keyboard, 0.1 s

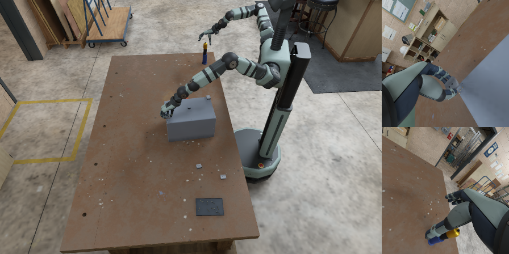R 114 972 1783, -20 97 -12, -88 -13 45, 81, tips 13 -10 103, 18 89 104, 3 89 105, -11 90 102. L -138 1016 995, 1 100 -2, 99 0 16, 22, tips 13 -20 105, 20 -54 106, 5 -55 105, -9 -36 49. Base. Camera 1251, 0 75 67, 100 0 0

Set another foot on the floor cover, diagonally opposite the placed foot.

L> f4 x15
